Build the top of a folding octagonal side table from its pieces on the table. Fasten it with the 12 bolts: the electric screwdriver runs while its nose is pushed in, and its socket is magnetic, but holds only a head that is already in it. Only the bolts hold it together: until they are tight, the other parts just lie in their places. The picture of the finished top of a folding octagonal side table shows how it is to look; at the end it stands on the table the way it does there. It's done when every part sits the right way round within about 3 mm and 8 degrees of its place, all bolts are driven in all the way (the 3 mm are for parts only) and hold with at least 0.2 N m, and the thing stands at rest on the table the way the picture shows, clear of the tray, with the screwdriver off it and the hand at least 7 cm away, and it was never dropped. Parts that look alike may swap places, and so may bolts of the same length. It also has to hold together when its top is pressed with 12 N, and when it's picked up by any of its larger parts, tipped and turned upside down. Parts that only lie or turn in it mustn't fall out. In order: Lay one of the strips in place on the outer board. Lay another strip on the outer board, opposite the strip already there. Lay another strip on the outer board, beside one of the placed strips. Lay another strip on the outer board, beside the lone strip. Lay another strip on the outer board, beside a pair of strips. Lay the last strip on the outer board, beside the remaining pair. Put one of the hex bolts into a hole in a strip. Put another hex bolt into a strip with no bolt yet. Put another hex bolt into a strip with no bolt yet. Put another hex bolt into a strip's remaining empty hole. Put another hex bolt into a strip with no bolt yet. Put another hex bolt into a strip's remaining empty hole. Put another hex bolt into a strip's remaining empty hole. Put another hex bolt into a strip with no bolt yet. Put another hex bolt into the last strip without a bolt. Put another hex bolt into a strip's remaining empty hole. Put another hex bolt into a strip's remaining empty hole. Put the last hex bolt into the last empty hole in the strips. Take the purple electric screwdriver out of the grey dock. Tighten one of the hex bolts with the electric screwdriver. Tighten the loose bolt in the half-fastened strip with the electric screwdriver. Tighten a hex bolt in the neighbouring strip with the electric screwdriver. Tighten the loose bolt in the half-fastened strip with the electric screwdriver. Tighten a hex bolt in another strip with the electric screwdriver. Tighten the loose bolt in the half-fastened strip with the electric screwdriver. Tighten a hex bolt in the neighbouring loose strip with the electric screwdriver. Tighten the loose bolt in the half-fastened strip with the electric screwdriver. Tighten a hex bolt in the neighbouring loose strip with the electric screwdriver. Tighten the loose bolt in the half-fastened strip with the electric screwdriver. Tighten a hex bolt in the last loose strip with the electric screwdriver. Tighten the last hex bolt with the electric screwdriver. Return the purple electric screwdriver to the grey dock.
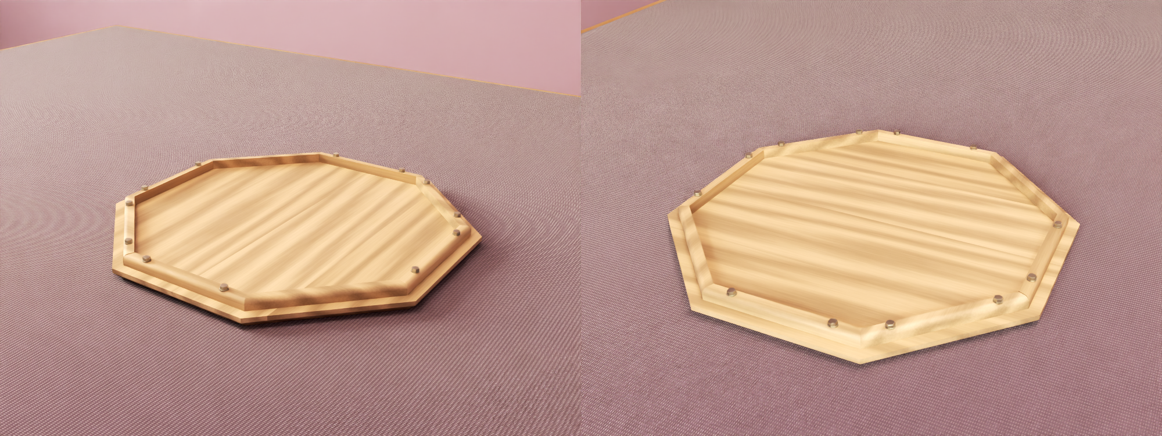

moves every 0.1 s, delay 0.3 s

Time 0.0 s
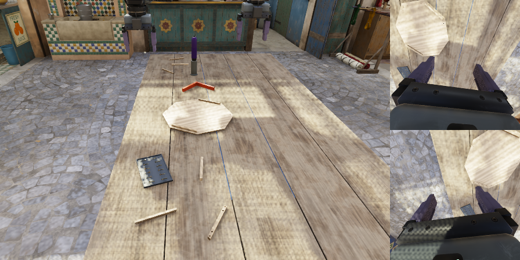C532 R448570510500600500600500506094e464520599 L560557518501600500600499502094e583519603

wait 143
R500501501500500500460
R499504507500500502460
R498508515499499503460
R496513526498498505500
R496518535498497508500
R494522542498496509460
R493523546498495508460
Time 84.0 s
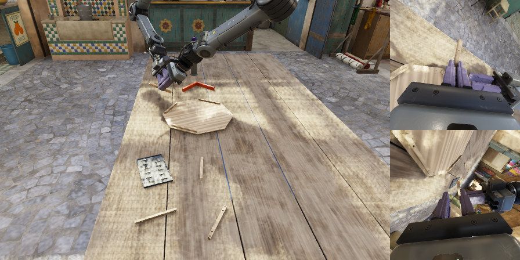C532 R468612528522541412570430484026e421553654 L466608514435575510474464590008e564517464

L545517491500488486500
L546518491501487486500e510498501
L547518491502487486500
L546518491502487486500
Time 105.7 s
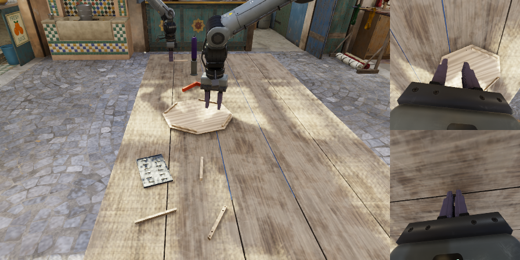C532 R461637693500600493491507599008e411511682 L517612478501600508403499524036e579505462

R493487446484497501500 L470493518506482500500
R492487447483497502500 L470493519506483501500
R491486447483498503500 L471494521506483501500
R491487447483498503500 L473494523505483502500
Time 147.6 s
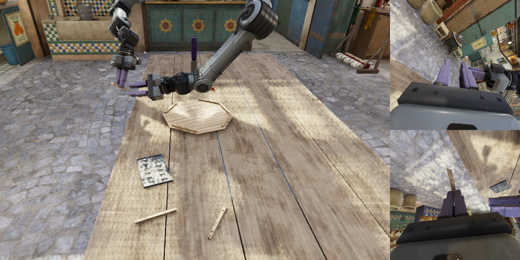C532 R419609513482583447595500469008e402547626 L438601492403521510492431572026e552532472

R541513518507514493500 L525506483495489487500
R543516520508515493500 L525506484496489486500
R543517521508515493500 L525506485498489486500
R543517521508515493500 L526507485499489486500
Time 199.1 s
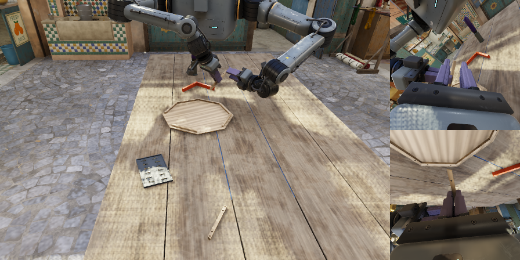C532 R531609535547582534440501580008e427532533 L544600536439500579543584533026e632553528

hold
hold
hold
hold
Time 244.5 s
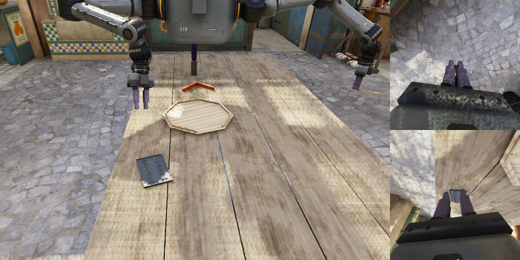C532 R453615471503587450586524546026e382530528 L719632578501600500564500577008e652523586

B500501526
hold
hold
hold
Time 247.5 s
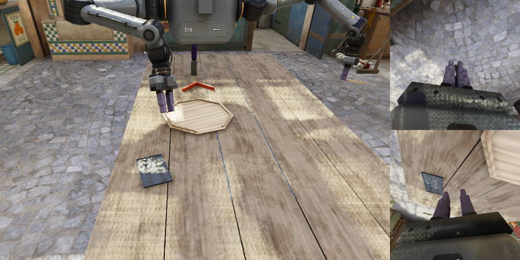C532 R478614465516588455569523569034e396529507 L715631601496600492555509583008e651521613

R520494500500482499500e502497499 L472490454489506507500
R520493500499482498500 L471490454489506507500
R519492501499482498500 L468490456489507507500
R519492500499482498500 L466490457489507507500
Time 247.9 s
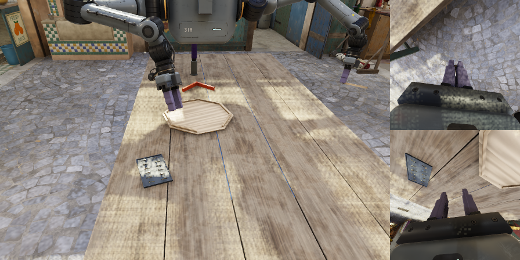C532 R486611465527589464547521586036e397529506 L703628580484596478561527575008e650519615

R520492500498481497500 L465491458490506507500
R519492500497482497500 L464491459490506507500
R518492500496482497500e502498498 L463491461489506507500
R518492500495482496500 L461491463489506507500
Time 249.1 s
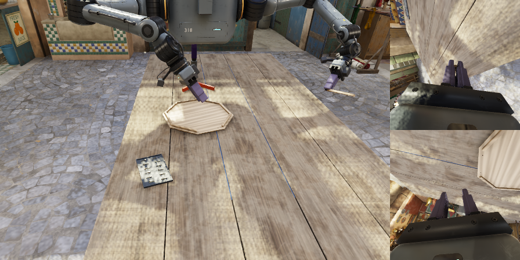C532 R512601466560579486472537589036e401529503 L654616526447566447561573530008e650527617

R515493500491485494500 L455488473489506507500
R514493500491485494500 L455488474489506507500
R513492501490485493500 L454487475488507507500
R512493501490486493500 L453488476488507508500
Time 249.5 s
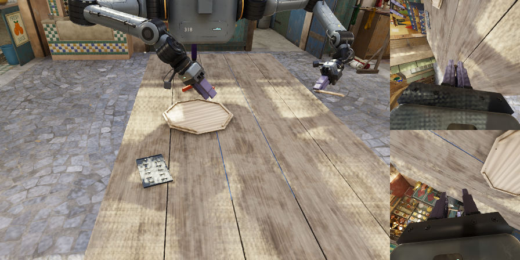C532 R519597466569572492456550574036e403530502 L634611512435551444555583511008e652531614

R512493501490486493500 L452487477489507508500
R513493500489487493500e505500497 L452486479489507507500
R512493500489487493500 L452486482488507507500
R510492501489487492500 L450487484488507508500
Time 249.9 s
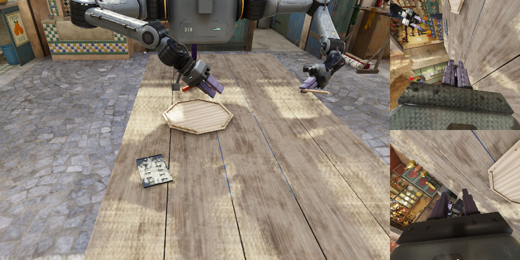C532 R526594466576564499446565554036e404532501 L613605500424533444545589491008e655536605

R509493501489488492500 L449487486488507508500
R509493501488488492500 L449487487488507508500
R510493501488489492500 L450487488488507508500
R509493501488489492500 L451486489488507508500e494514455
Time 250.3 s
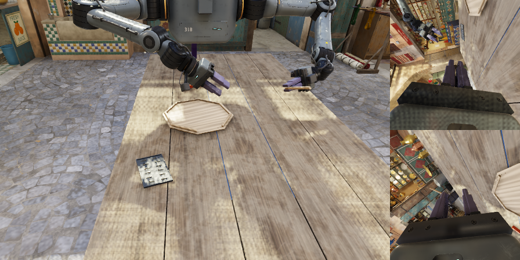C532 R531590467583556505445578531036e406532499 L591599491415514449533590470008e657540591

R508493501487489492500 L451486491488507508500
R507493500487490492500 L453486492488507508500
R507492500487490491500e505500497 L461490495490506507500
R507492501487490491500 L474495498493504504500e490511476
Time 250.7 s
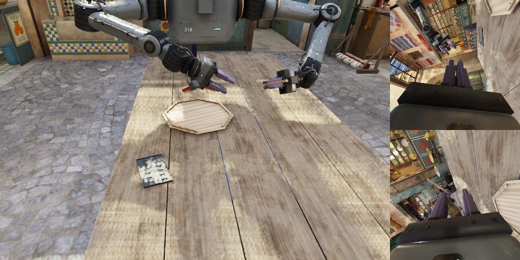C532 R535587468588547511452588506036e408534498 L568594486409495458518585451008e655546572

R507493501487490491500e505502498 L486499500496502502500
R506494502487491491500 L494500501e498506496
R505491502486491491500e504501498 L498497500499500500500
R505493500486491490500 L500500499e498498498
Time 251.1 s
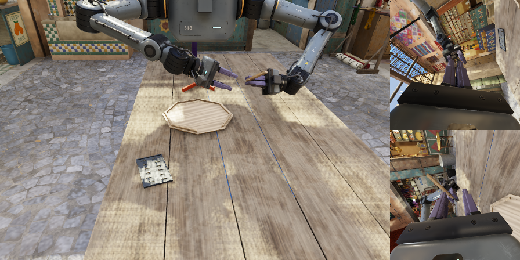C532 R538583467591538517465592480036e410535497 L551589483407480469505578437008e650552556

R504495501487492490500
R504492501487493490500
R507497503488493492500
R513497504490495494500
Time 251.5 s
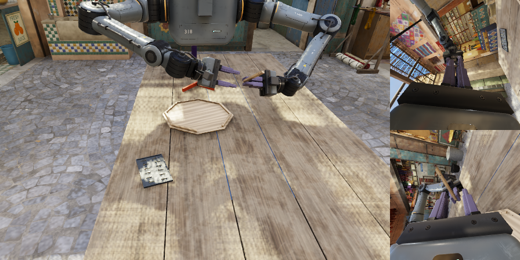C532 R541580468593529523483589457036e412536496 L549589483407479470504577436008e650554555

R515500505494497496500
R513501504497498497500
R509501503
R504501501
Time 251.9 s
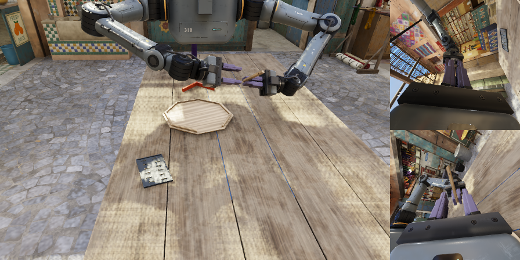C532 R544578470593522528498580440036e416537495 L549589483407479470504577436008e650553555

R501501501
hold
hold
hold
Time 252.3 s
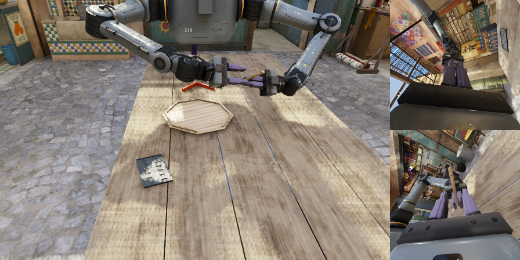C532 R549578471593521529502578438036e419538493 L549589483407479470504577436008e650553555

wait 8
R503500500
R506500501
R510501503
R513501504
R513501504500501500500
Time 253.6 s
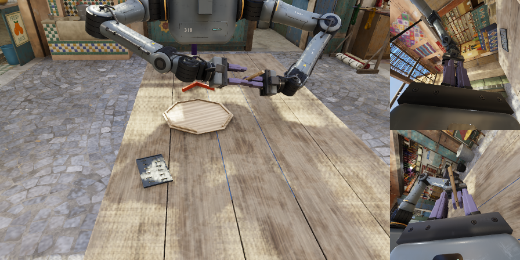C532 R549578471593521529502579438036e419538493 L549589483407479470504577436008e650553555

R511501503
R508502503
R505502502
R503501501
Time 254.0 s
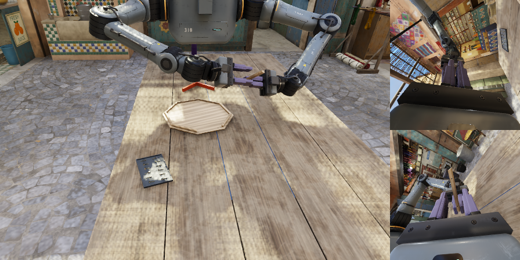C532 R554579473594521528501579438036e422539492 L549589483407479470504577436008e650553555

hold
hold
R500500500500500500464
hold
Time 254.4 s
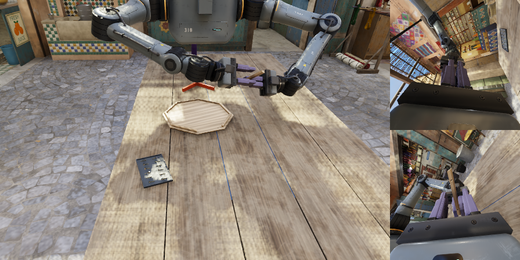C532 R557580473594521528501579438036e424540491 L549589483407479470504577436008e650553555

hold
hold
hold
hold
hold
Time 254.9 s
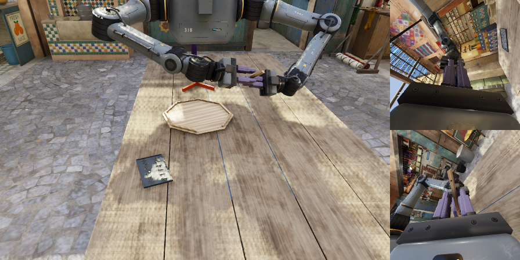C532 R557580473594521528501579438018e424540491 L549589483407479470504577436008e650553555

hold
hold
hold
hold
hold
L500500500500500500518
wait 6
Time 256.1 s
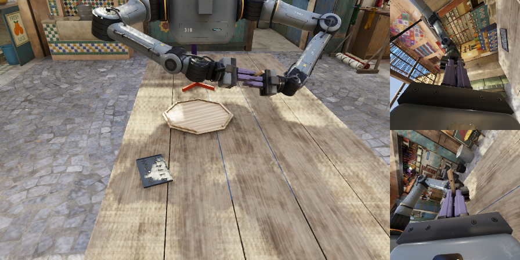C532 R557580473594521528501579438008e424540491 L549589483407479470504577436012e650553555

L504501501
L510503503
L518504505
L522505507
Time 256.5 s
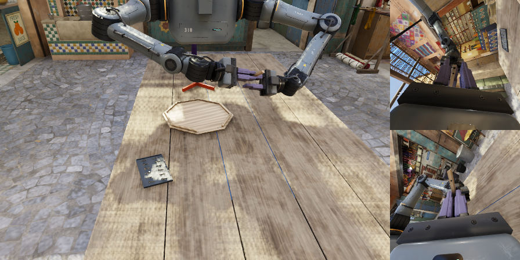C532 R557580473594521528501579438008e424540491 L549589483407479470504577436026e650553555

L519504506
L513502504
L506501502
hold
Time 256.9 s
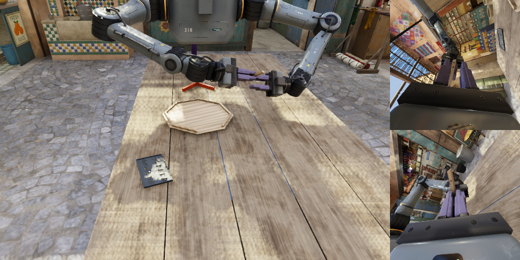C532 R557580474594521528501579438008e424540491 L557591485407479469504577436026e651553560

hold
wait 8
Re498509501
Re496518503
Re496521504
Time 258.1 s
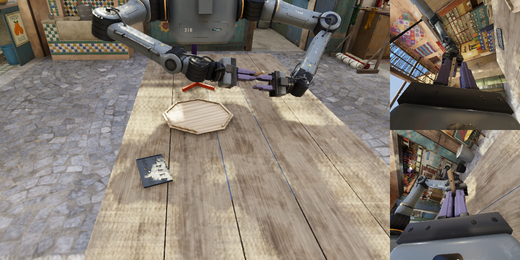C532 R557580473594521528501579438008e424540491 L560592486407479470504577436026e652552562

Re497521504
Re499522504
Re500521504
Re501521504
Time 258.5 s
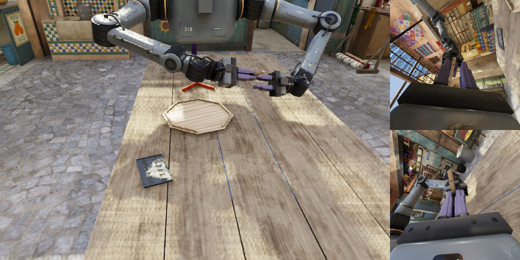C532 R557579474594521528501579438008e423546493 L560591486407479470504577436026e652552562

hold
hold
hold
hold
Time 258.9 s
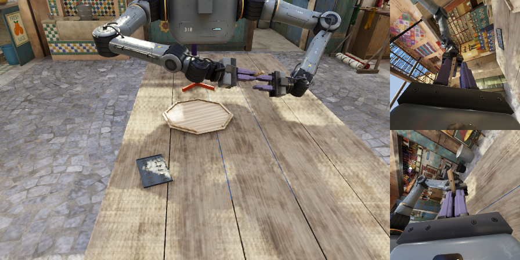C532 R557580473594521528501579438008e423556494 L560592486407479470504577436026e652552562

hold
hold
hold
hold
R499501500499499500500
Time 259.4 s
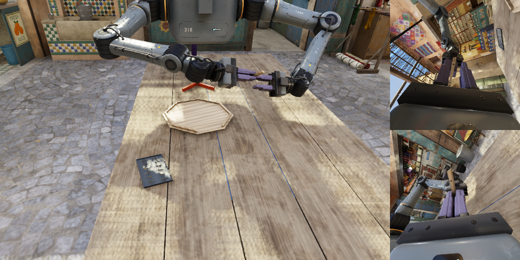C532 R557580473594521528501579438008e423556494 L560592486407479470504577436026e652552562

R497506501498499502500
R494512503496498506500
R489520505492496509500
R486525505490495511500
R485527506489494513500
R485527507489493513500
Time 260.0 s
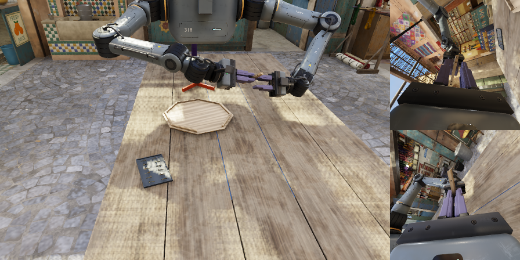C532 R555582474592526529499577436008e423555494 L560592486407479470504577436026e652552562

R486526506489492513500
R485526504488492513500
R484525503488492513500
R485524504489492512500
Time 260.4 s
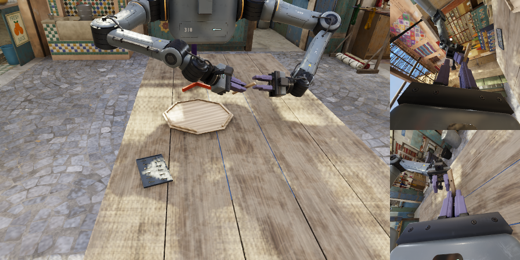C532 R549595477583546531493564424008e423547493 L560592486407479470504577436026e652552562

R485522505489491512500
R485522504488491512500
R486522503488491512500
R486522503489490512500
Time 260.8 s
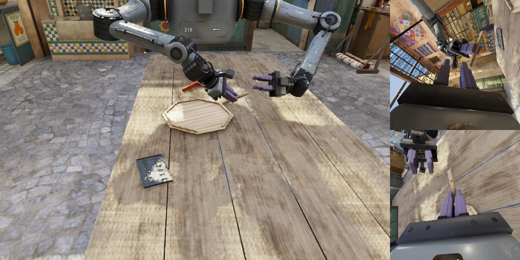C532 R542606479568566531492548413008e426539491 L560592486407479470504577436026e652552562

R487522503490490512500
R487522503490490512500
R486521504489490512500
R486520504489489511500
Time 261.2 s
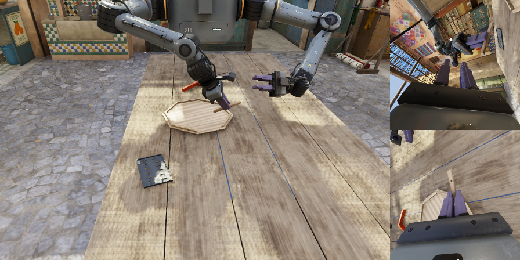C532 R535616480550582526499531405008e432532489 L560592486407479470504577436026e652552562

R486519502490489511500
R486518502491489512500
R487517502491489512500
R487516503491489511500
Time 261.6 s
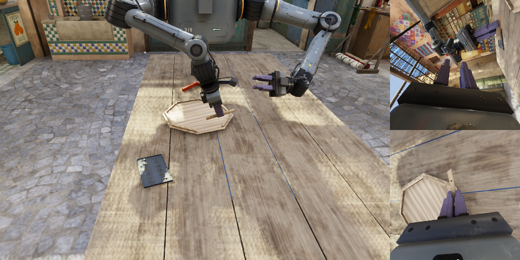C532 R528626481531593518511515402008e440528488 L560592486407479470504577436026e652552562

R488516503491489511500
R489514502492491510500
R493510501495494507500
R496506501497496504500
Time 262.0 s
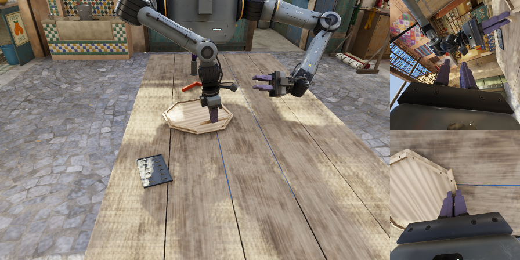C532 R522634482512599508525505403008e450525488 L560592486407479470504577436026e652552562

R497503500
R499501500
hold
hold
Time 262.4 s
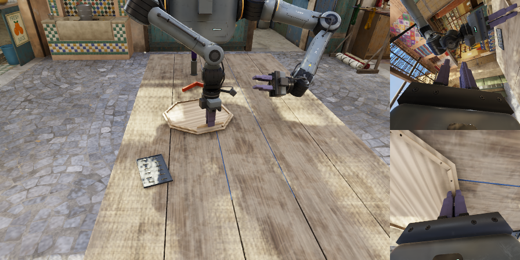C532 R518639483500600500535500406008e457525489 L560592486407479470504577436026e652552562

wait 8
R500501500
R500502499
R501503498
R501505498
R501506499
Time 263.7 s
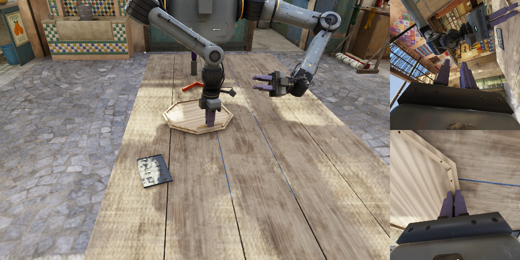C532 R518639483500600500536500407008e457525489 L560592486407479470504577436026e652552562

R501505499
R500504500
R500503501
R500502501
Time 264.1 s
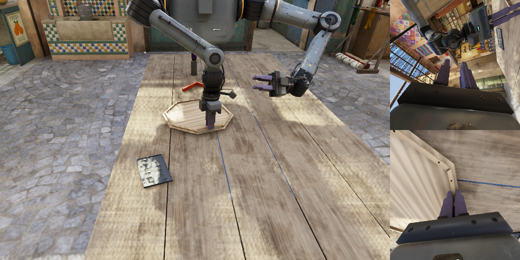C532 R518641482500600500536500407008e458527488 L560592486407479470504577436026e652552562

R499502502
R499502502
R499503501
R500503500
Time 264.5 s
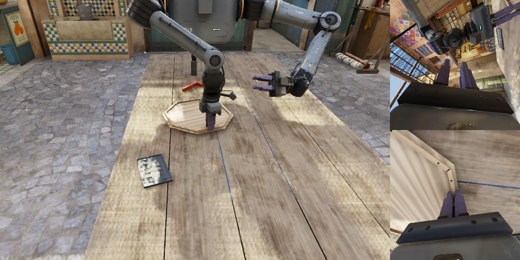C532 R518643482500600500536500407008e459528488 L560592486407479470504577436026e652552562

R500503500
R500504500
R500504500
R500506500
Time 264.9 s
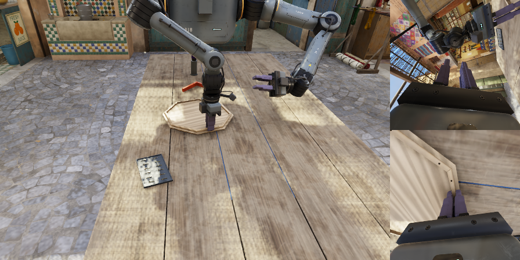C532 R518644483500600500536500407008e459528488 L560592486407479470504577436026e652552562

R500507500
R500500500
hold
hold
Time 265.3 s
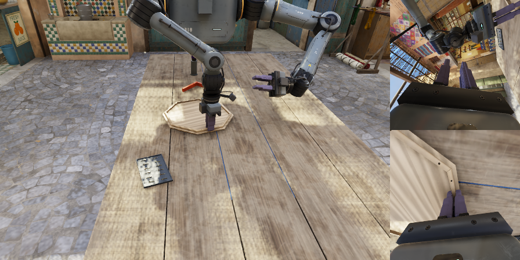C532 R518644483500600500536500407008e459528488 L560592486407479470504577436026e652552562

hold
hold
hold
hold
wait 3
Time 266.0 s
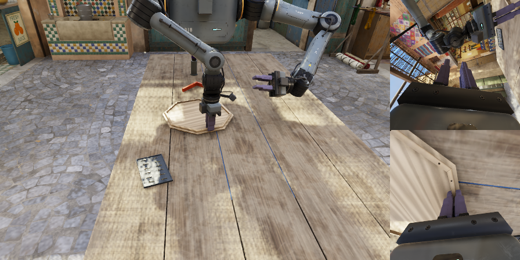C532 R518644483500600500536500407008e459528488 L560592486407479470504577436026e652552562

hold
hold
R500500500500500500518
hold
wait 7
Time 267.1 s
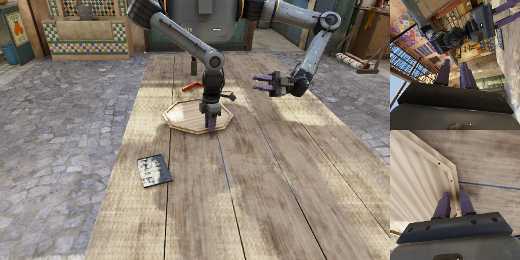C532 R518644483500600500536500407026e459528488 L560592486407479470504577436026e652552562

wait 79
R500499500 L500499500
R500495500 L500495500
R500489500e501488500 L500489500e500489500
R500483500 L500484500e499481498
R500479499 L500479499e499477498
R500477499 L500476500e500475500
R500472500e500473500 L500472500e500472500
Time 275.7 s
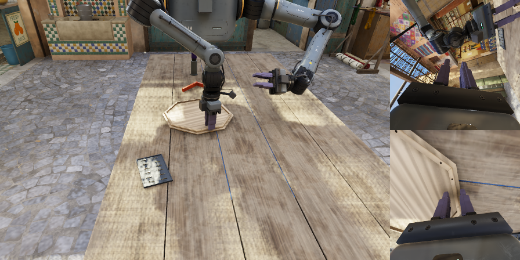C532 R518640483500600500536500407026e459526488 L560588486407479470504577436026e652550562

R500468501e500468500 L500469500e499468500
R500467500e501466499 L500467500e499466500
R500466500e501466499 L500465500e498464501
R500465500e501466498 L500465500e498463501
